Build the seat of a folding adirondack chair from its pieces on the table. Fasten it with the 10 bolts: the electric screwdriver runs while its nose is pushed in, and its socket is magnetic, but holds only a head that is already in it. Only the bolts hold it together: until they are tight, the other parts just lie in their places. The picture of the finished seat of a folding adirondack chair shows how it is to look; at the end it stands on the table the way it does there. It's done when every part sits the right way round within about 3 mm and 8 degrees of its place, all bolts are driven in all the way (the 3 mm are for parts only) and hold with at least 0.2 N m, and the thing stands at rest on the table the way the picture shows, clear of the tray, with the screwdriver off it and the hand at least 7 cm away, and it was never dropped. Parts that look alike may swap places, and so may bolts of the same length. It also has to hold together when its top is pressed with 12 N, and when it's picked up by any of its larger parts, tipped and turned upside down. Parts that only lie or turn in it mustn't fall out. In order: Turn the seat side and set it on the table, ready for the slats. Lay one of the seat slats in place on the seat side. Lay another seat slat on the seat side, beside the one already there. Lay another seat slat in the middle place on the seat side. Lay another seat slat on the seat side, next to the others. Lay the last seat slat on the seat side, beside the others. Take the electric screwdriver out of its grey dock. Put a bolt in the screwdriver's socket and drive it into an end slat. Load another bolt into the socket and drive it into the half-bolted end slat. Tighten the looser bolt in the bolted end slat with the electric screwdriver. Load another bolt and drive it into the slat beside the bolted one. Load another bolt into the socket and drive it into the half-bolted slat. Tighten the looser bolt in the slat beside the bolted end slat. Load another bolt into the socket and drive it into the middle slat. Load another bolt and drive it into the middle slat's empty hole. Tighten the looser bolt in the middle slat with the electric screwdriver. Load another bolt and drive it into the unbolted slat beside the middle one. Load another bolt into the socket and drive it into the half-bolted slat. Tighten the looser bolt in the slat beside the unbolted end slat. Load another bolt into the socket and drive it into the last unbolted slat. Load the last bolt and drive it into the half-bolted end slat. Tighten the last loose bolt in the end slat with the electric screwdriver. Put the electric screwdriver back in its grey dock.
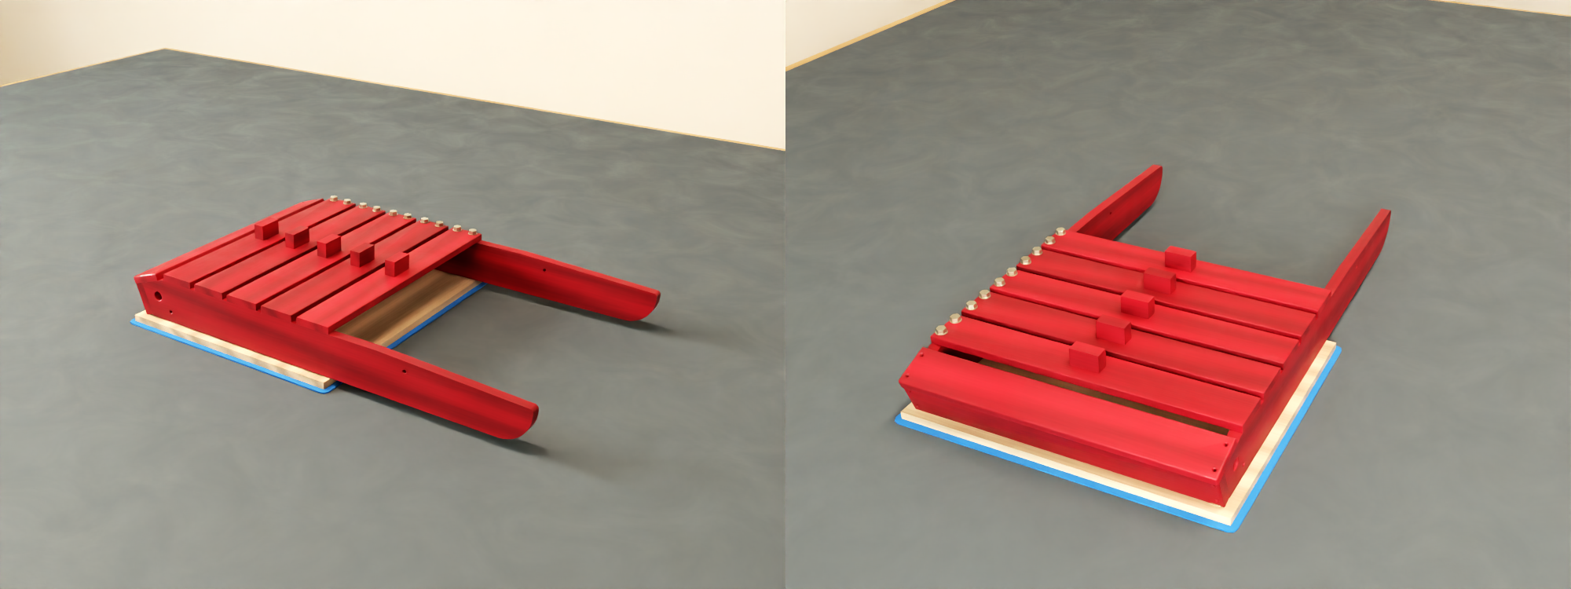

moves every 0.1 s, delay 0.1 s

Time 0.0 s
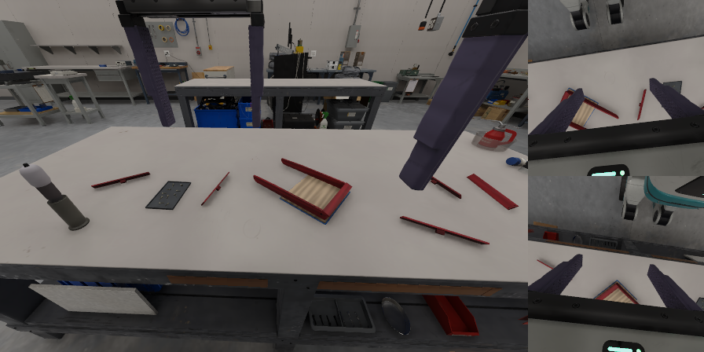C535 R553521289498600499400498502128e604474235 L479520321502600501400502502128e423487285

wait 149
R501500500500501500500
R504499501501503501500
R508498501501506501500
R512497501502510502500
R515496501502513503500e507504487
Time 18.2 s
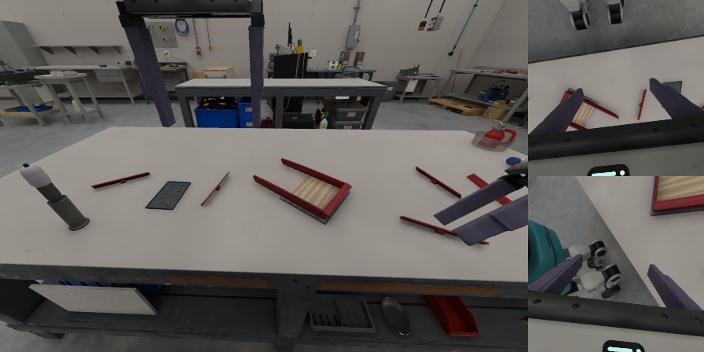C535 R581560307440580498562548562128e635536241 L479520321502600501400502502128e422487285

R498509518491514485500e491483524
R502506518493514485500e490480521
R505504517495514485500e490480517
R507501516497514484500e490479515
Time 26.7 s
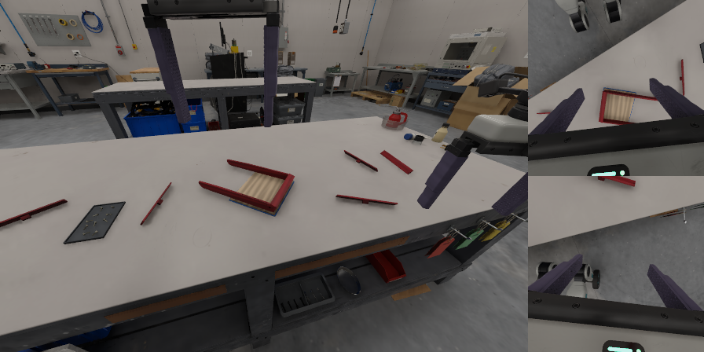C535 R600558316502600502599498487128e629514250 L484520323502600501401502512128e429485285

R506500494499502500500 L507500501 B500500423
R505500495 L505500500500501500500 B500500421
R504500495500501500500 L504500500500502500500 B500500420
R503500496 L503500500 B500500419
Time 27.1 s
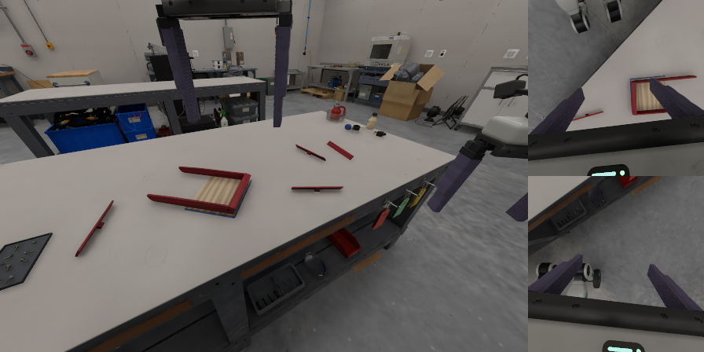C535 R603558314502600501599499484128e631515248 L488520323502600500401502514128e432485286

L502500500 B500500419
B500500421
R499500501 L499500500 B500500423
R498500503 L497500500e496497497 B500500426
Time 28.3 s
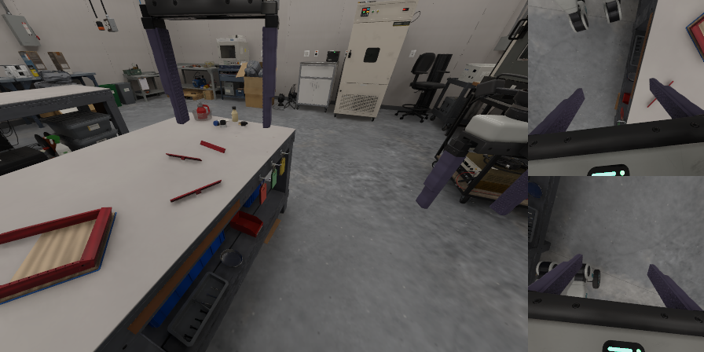C535 R599558318502600501599499488128e628513252 L483520323502600501401502510128e427485284

R488500511500496500500 L487500498500497500500 B500500481
R487500511500497500500e491491511 L487500497500497500500 B500500489
R486500512500497500500 L487500497500497500500 B502500496
R488500510501497500500 L488500498500497500500 B510500500
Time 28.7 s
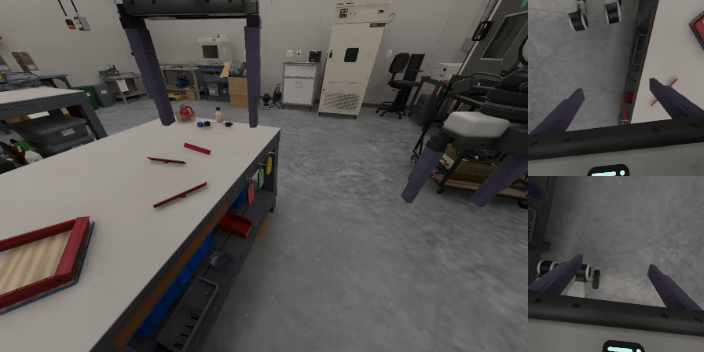C535 R593558323501600501600499494128e625510257 L477520322502600501400502506128e422485283

R491500508500497500500 L491500499499497500500 B522500500
R495501506 L495501501 B536500500
B548500500
L499501501 B555500500
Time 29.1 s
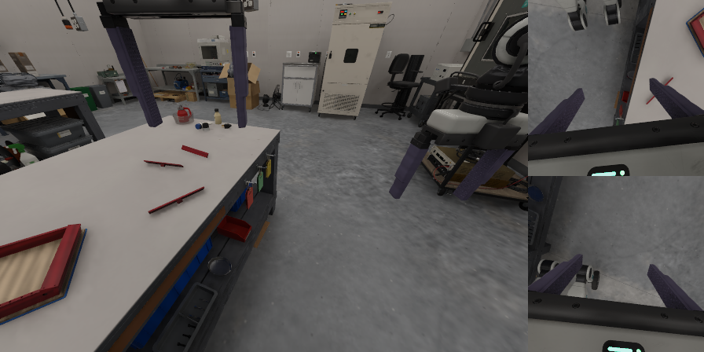C534 R589558326502600501600498498128e622509261 L473520321502600501400502502128e419486283

L500501501500500500500 B559500499
L500500500 B559500499
B556500500
R500500500 B549500500
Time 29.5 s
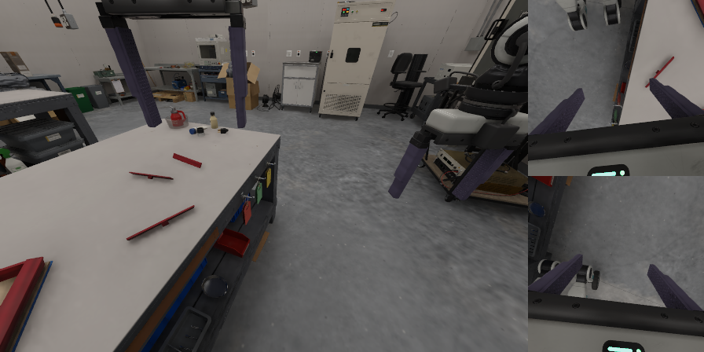C535 R589558326502600501600498498128e622508261 L473520321502600501400502502128e418485282

B538500500
B526500500
R500499498501500500500 B512500500
B502500502
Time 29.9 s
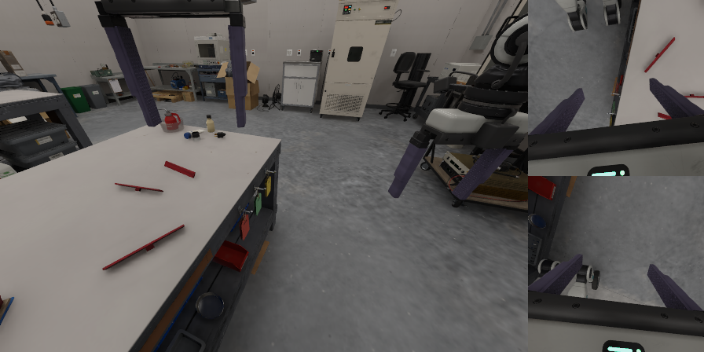C535 R589558326502600501600498497128e622508261 L473520321502600501400502502128e418485282

R497499501501499500500 L497499497 B499500509
R492499506500498500500 L493500498500498500500 B499500517
R488501510500497500500 L488501499500496500500 B500500525
R486500510500497500500 L487500497500497500500 B501500533
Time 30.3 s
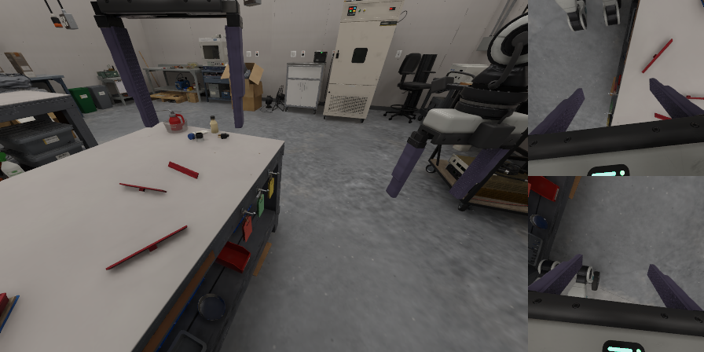C535 R588558328501600501600499499128e621508262 L472520321502600501400502500128e417486282

R486500510500497500500 L487499496500497500500 B501500541
R486500510500496500500 L487500496500496500500e489499493 B500500548
R487500509500496500500 L487500496500497500500 B500500554
R487499508500497500500 L489500496500497500500 B500500560
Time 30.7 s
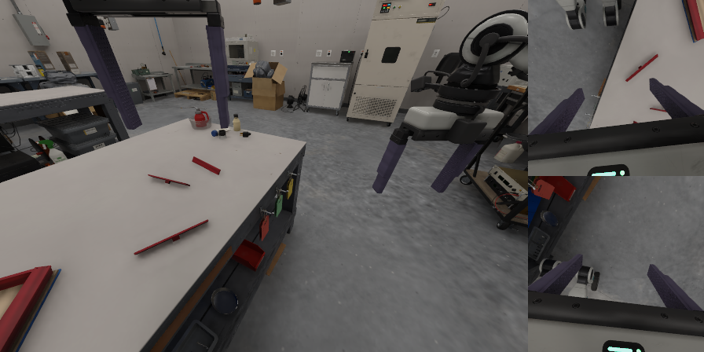C535 R582558332501600501600499504128e617507267 L466520319502600501400502495128e412486279

R488500508501498500500 L490500497500497500500 B500500565
R489500507501498500500 L491500497500498500500 B500500569
R491500505500498500500 L492499496500498500500 B500500573
R492500505500498500500 L493500497500498500500 B500500577
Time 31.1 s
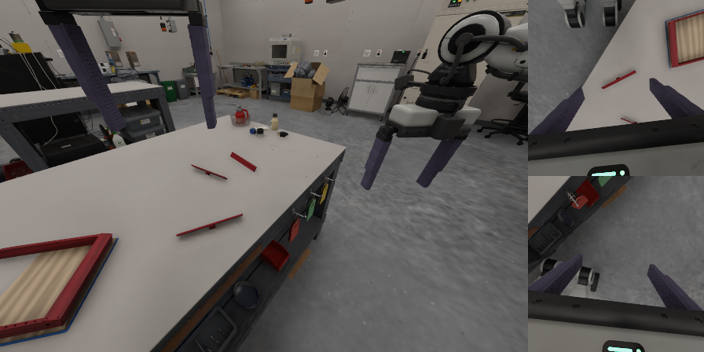C535 R576558336501600501600499508128e613506271 L462520318502600501400502491128e408486278

R493500504500498500500 L494500498500498500500 B500500579
R494500503 L495500498 B500500580
R496500503501499500500 L497500498 B500500581
R498500502 L498500499 B500500581
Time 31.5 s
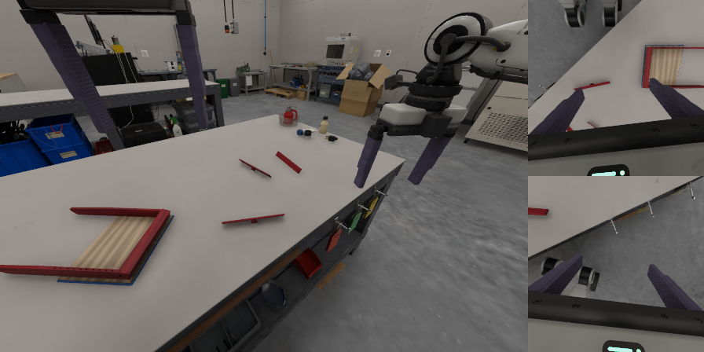C535 R573558337501600501599499511128e610505274 L459520316502600502401502488128e405487276

B500500580
R501500499 L501500500 B500500577
R503500498 L503500501 B500500575
R505499497500501500500 L504500501 B500500571
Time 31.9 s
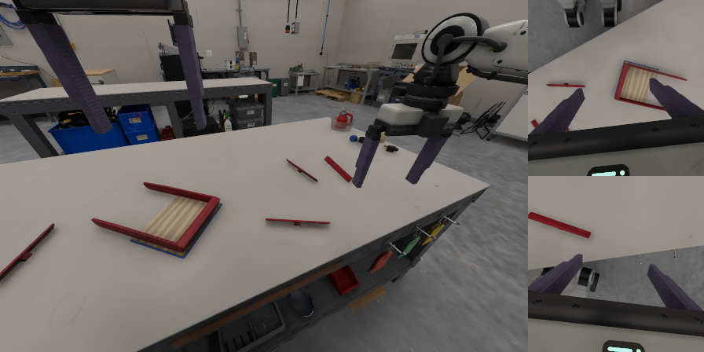C535 R573558338501600501599499512128e610505274 L459520316502600502401502488128e405487276

R506500497500502500500 L505500502500501500500 B500500567
R507500496 L506500502500502500500 B500500562
R508500495500502500500 L507500502500502501500 B500500557
R510500494500502500500 L509499503500502501500 B500500551
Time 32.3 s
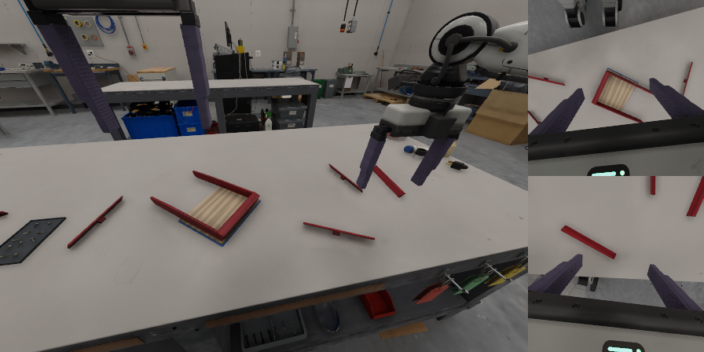C535 R575558336501600501600499510128e612506272 L461520317502600501401502490128e407487277

R511500493500503500500 L510499504500503500500 B500500544
R512500492500503500500 L511500504500503500500 B500500536
R513500491500503500500e509499488 L511500503500503500500 B500500529
R514500490500503500500 L512500504500503500500 B500500521
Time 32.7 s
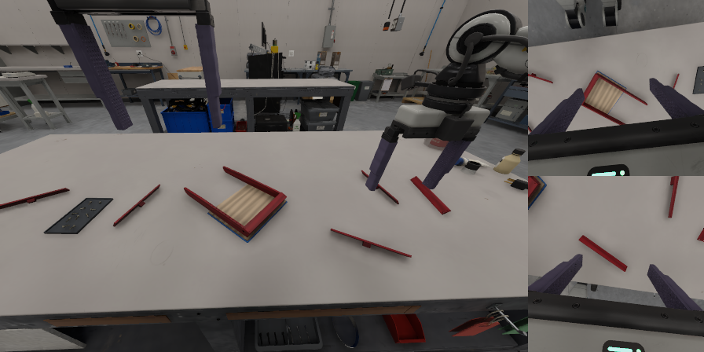C535 R580558333501600501600498506128e616507269 L465520319502600501400502494128e411486279

R514500490500503500500 L513500504500503500500e512497502 B500500513
R515501490500504500500 L514501504500504500500
R514500490500504500500 L513500503500504500500
R510500492 L510500502
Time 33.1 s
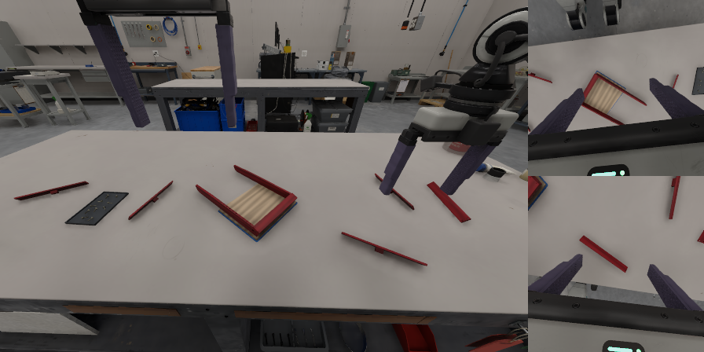C535 R586557329502600501600498500128e620507264 L470520320502600501400502499128e416485281

R506500496500501500500 L505500501500501500500
R502500498
L500500500
hold
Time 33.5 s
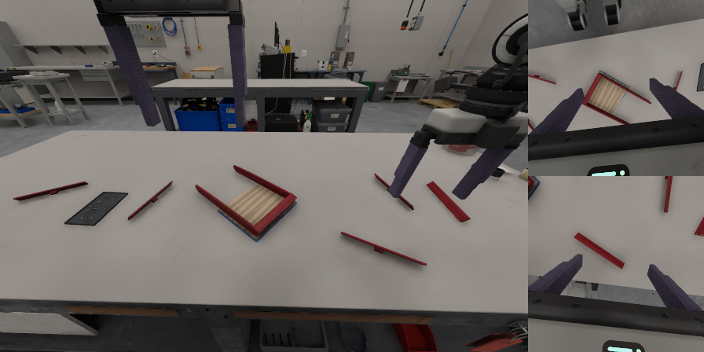C535 R589558326502600502600499498128e622508261 L473520321502600501400502501128e418485282

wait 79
L500500500500500500497
L500503501500496500500
L501506502500491500482e500494494
L501512505500483500500e501488489
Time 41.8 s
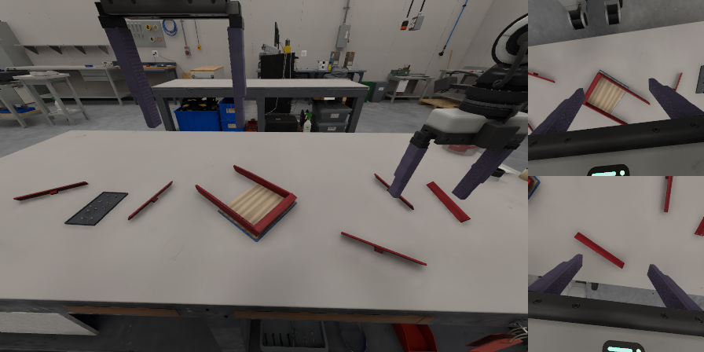C535 R589558326502600501600498498128e622508261 L473521321502600501400502497115e418485282

L501516507500475500487e502491491
L501520508500470500500
L502521509500467500488
L502521509500466500500e501499500
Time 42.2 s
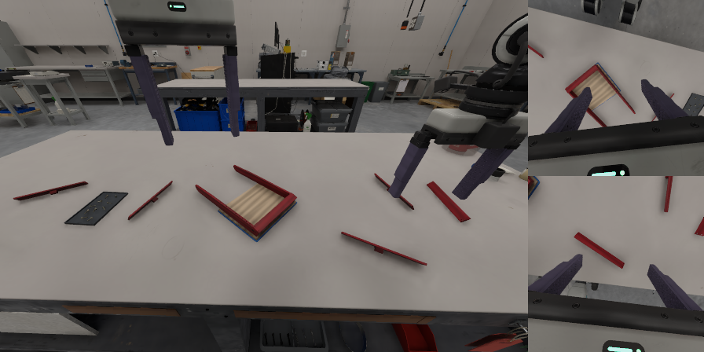C535 R589557326502600501600498498128e622508261 L474528324501600501409502458087e419482279

L502520508500466500488
L502519508500466500500
L502519508500465499489
L501518508501465499500e503498498
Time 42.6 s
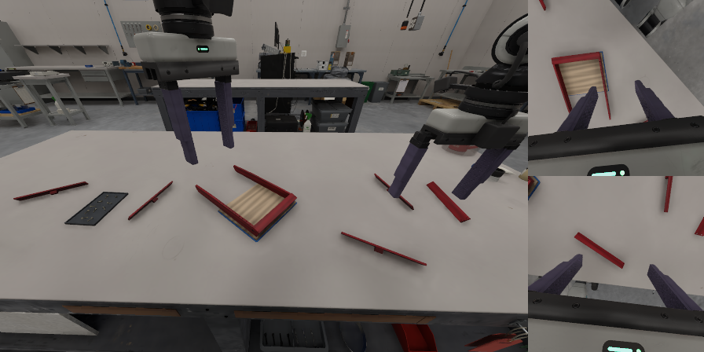C535 R589558326502600501600498498128e622508261 L476537329500600501443501418063e420482279

L501517508501466500489
L502516507500466500500
L501517508500465500489
L500517508500465500500
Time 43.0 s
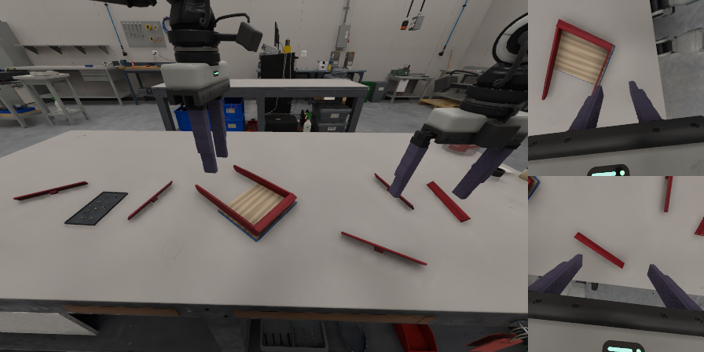C535 R589557326502600501600498498128e622508261 L476545333500600501493501400042e422481279

L501517507500466500490e501503505
L502517507500466500500e498508508
L501517507500465500500
L501517507500465500500e501506505
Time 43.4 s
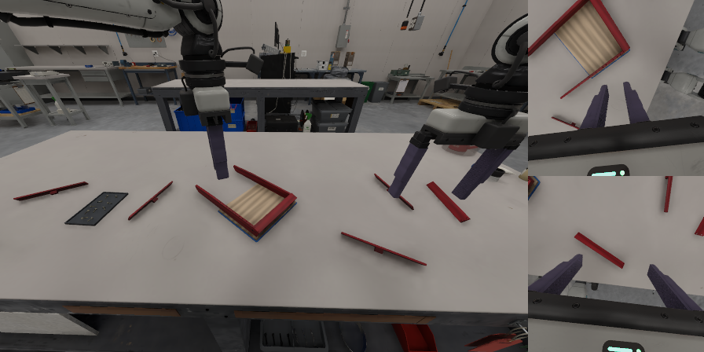C535 R589558326502600501600498498128e622508261 L476553337499600501545501411030e423483282

L501517507501466500500e499508508
L501518507501466500500
L501519506500465500500e500509508
L501518506500465500500
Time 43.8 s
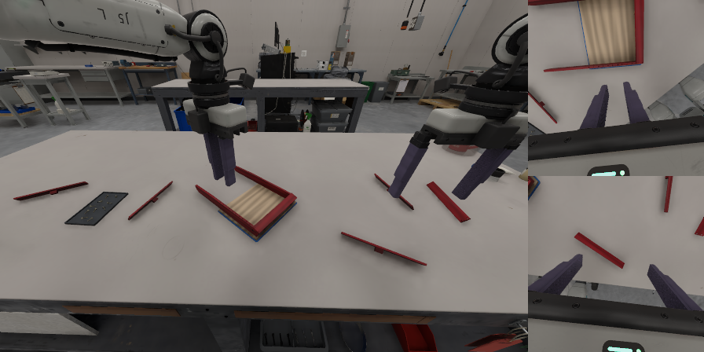C535 R589558326502600501600498498128e622508261 L476561340499600500584501446030e424486285

L501518507500466500500e499510508
L501518506500466500500e499511509
L500519506500465500500e499512508
L501520506500465500500
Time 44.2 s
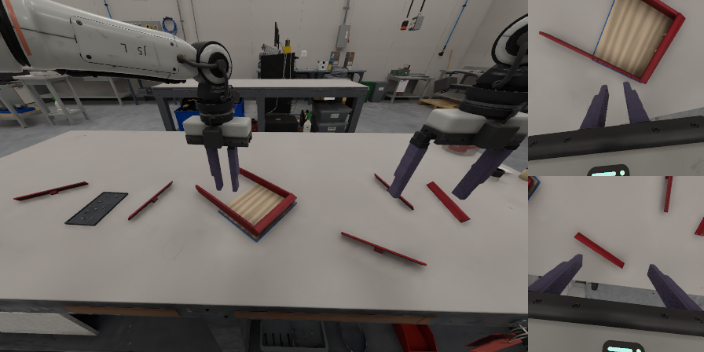C535 R589558326502600501600498498128e622508261 L476569343499600499600501496030e424491289

L501520507501465500500e501510507
L501522506501466500500
L501523505500466500500e500513509
L501523504500469500500
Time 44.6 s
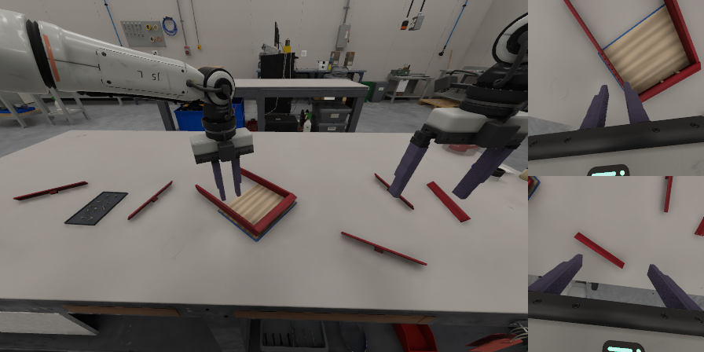C535 R589557326502600501600498498128e622508261 L476578345499600499588501547030e424495292

L500524503500473500500e500512507
L501522502500482500500e498515508
L501517501500490500500
L500511501500495500500
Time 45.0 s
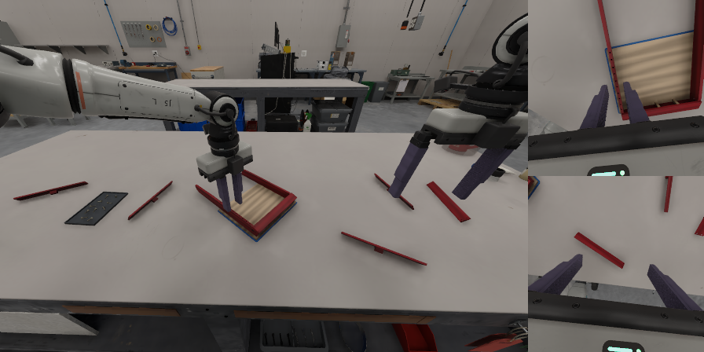C535 R589557326502600501600498498128e622508261 L476588346500600498567502575030e424501295

L500507500
hold
L499501500
hold
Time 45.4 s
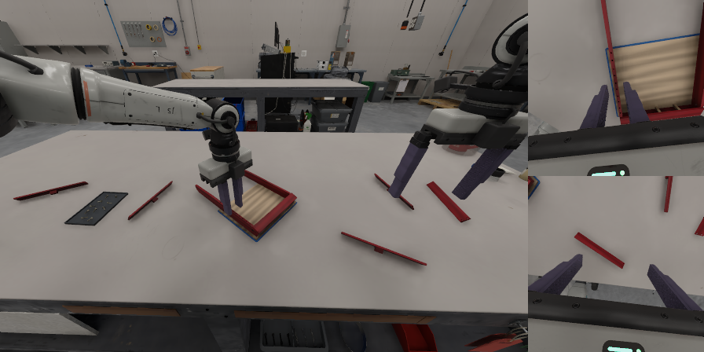C535 R589557326502600501600498498128e622508261 L476591346500600498564502576030e424503296

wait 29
L500501500
L500507500
L501513500
L501516501
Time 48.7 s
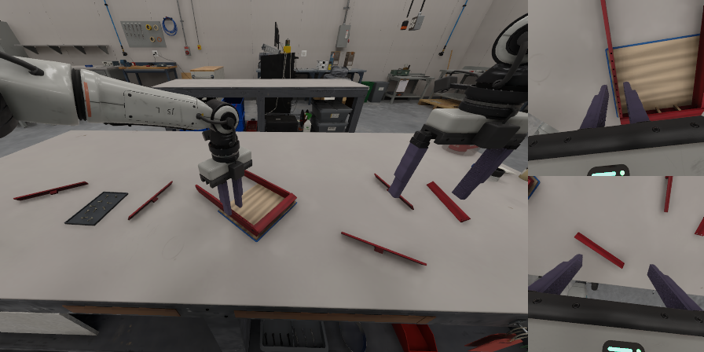C535 R589557326502600501600498498128e622508261 L476592346500600498565502576030e424503296

L500516501
L500514500
L500510500
L500505500
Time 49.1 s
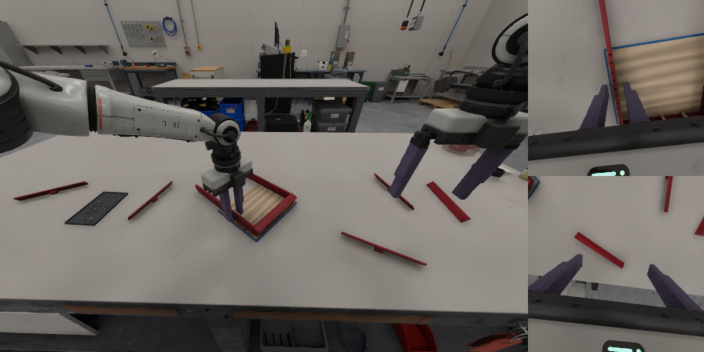C535 R589557326502600501600498498128e622508261 L476598346500600498564502576030e425507298

hold
hold
L500500500500500500470
hold
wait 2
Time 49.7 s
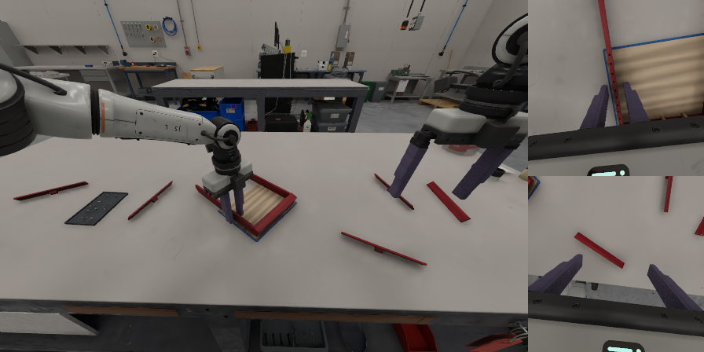C535 R589557326502600501600498498128e622508261 L476600347500600498565502576030e425507298

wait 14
L500499500
L500496501
L499489501500501500500
L498482502500503500500
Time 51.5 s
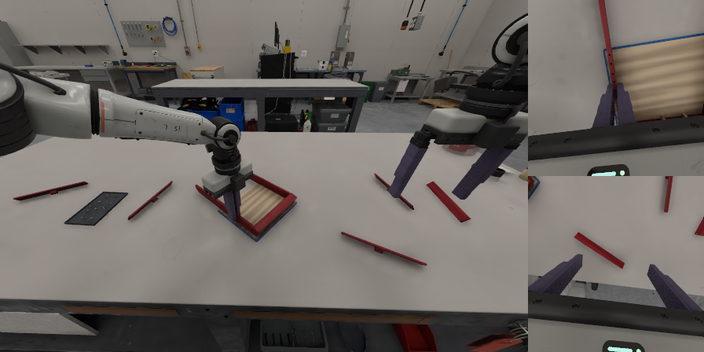C535 R589557326502600501600498498128e622508261 L476600346500600498564502576007e425507298

L495478503501508500500
L492477506501514500500
L490483508501520499500
L488490510501524499500
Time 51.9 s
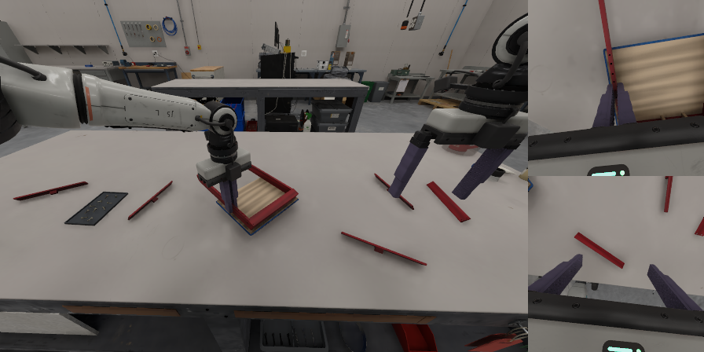C535 R589557326502600501600498498128e622508261 L474591348499600498574502567007e423504297

L487494510501526500500
L488496509500526500500
L488498510501526500500
L488499510501526499500
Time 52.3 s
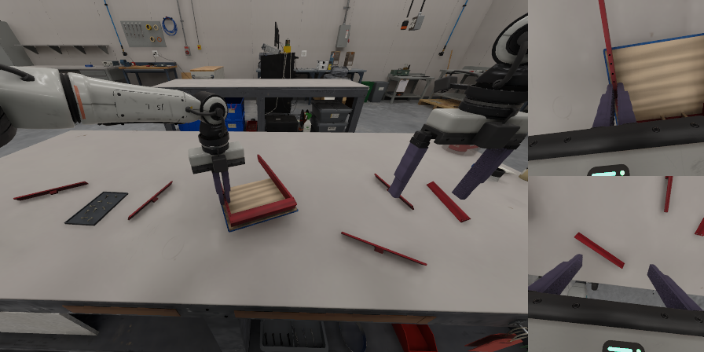C535 R589557326502600501600498498128e622508261 L468588352498600499594502534007e420507297

L488500509501526499500
L488500509500526499500
L488500509500526500500
L488502509501526500500
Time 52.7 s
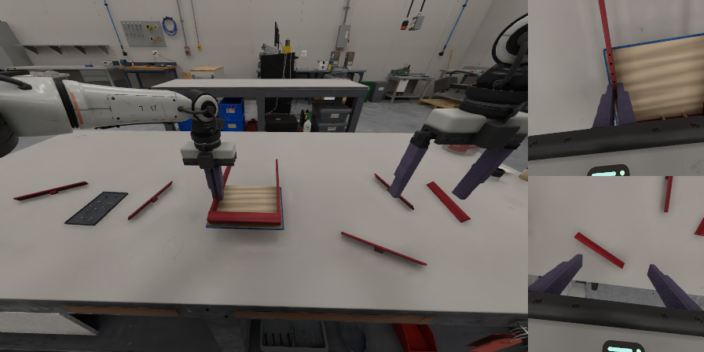C535 R589557326502600501600498498128e622508261 L463588357499600500600501493007e417510297

L487504510501526499500
L487506509500526499500
L489510508500523500500
L492514506500519500500
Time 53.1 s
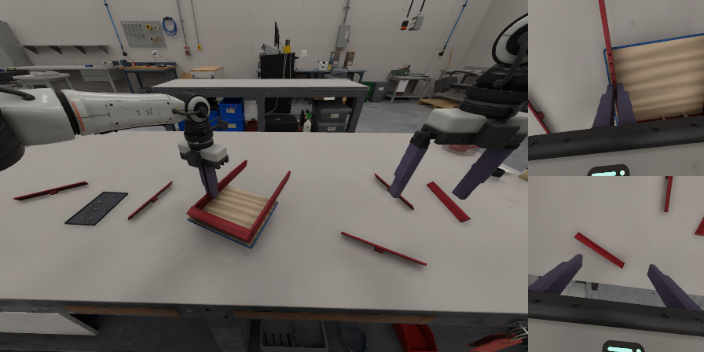C535 R589557326502600501600498498128e622508261 L459590360499600501591502459007e415514298

L495514504500513499500
L497513502500507499500
L499509501
L500506500
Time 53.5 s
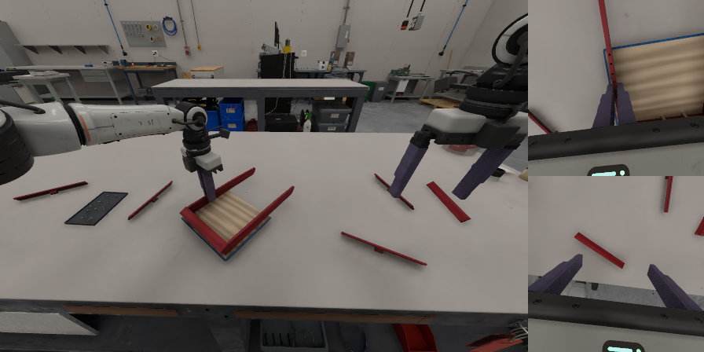C535 R589557326502600501600498498128e622508261 L456596363499600502577502436007e414518299

L500502499499500500500
hold
L501499500
L501499500499500499500
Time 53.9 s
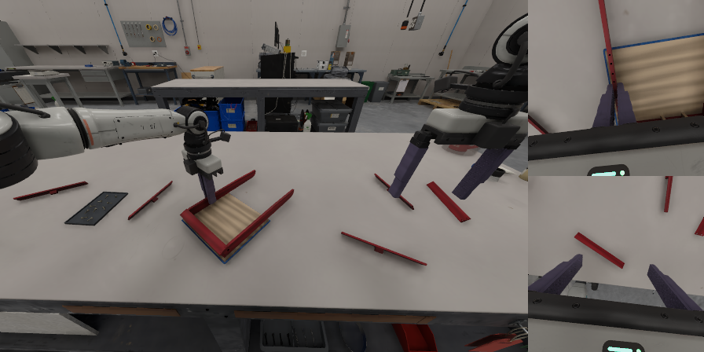C535 R589557326502600501600498498128e622508261 L456598363498600501577502436007e414519299

hold
hold
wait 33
L500500500
L500502500
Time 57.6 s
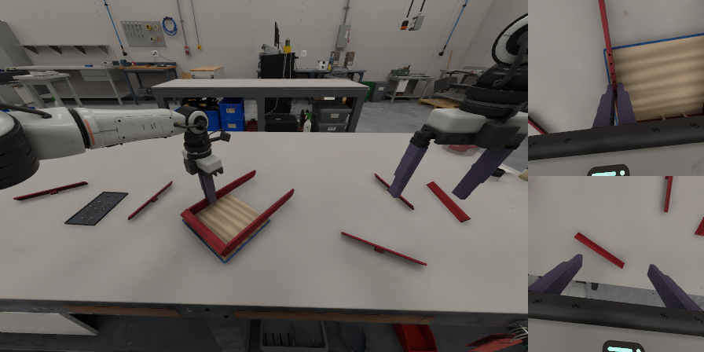C535 R589557326502600501600498498128e622508261 L456598363499600501577501436007e414520299

L500504500
L500504499
L500504499
L500503500
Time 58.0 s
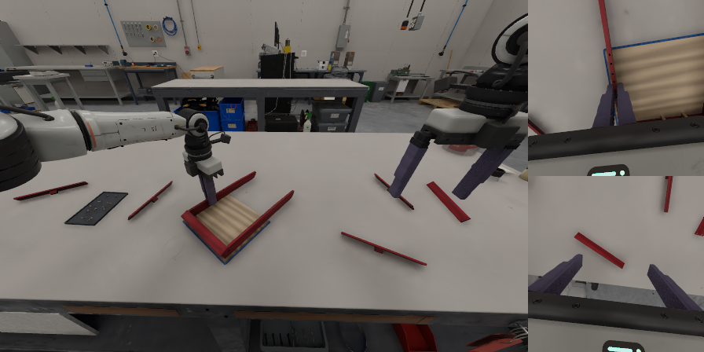C535 R589557326502600501600498498128e622508261 L456600363499600501577501436007e414520300

L500502500
hold
hold
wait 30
L500503500
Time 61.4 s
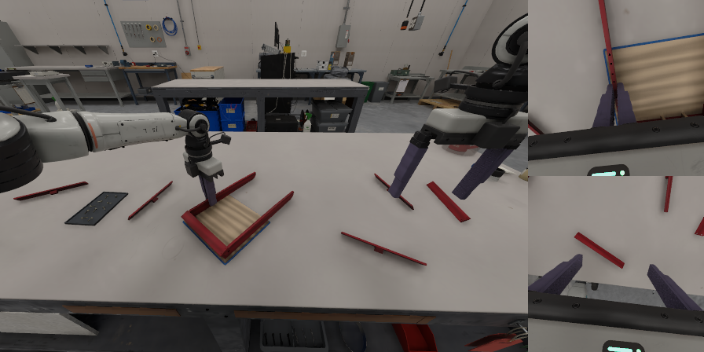C535 R589557326502600502600498498128e622508261 L456600363498600501577502436007e414521300

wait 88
L500504500500500501521
hold
hold
hold
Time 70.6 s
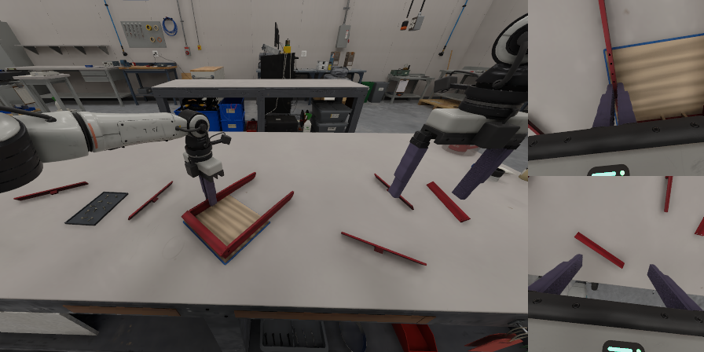C535 R589557326502600502600498498128e622508261 L456601363498600501577502436015e414521300

hold
hold
hold
R504501501501500500500 L500496500e501494499
R510503501502501501471 L500490500
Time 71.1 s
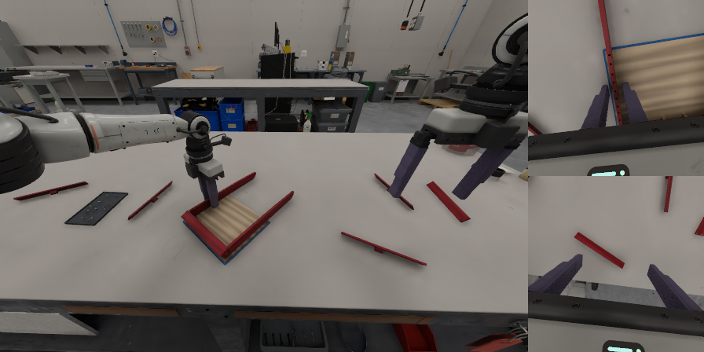C535 R589557326502600501600498498128e622508261 L456601363498600501577502436028e415521300

R520506503504502502500 L501479500
R530510506506503503460 L501469499
R538512508507504504460 L500461499
R544513509509504505460 L500457500
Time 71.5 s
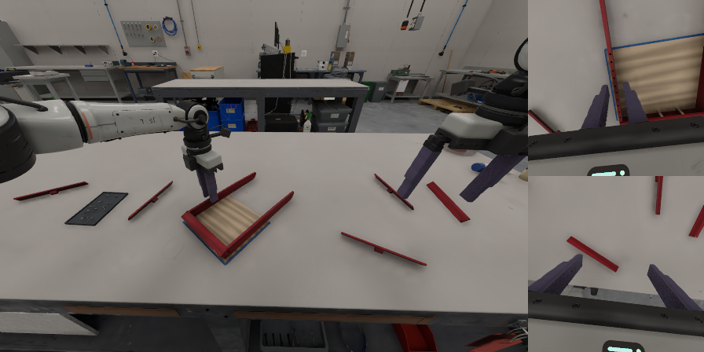C535 R598560328499600507600502495128e626513256 L456593363498600501577502436028e415516299

R546514509510504505460 L500462500
R546514509510505505460 L500471500
R545513510510505505460 L500482501
R545513510511505506460 L500491501
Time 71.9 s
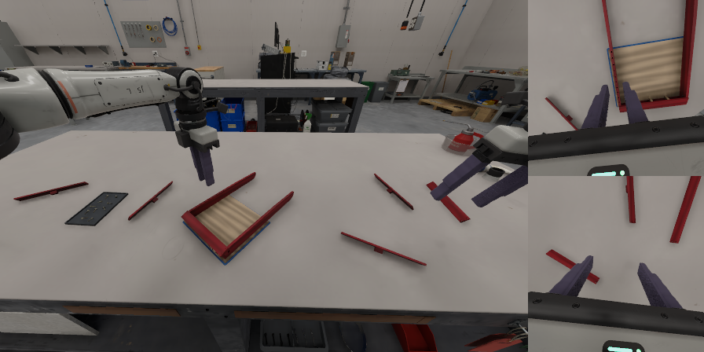C535 R618566331491597521599511489088e633522246 L456576363498600501577502436028e416510297

R544513509511505507460 L500497500
R544514509511505506470
R544515511510505506500
R542516511510505507500
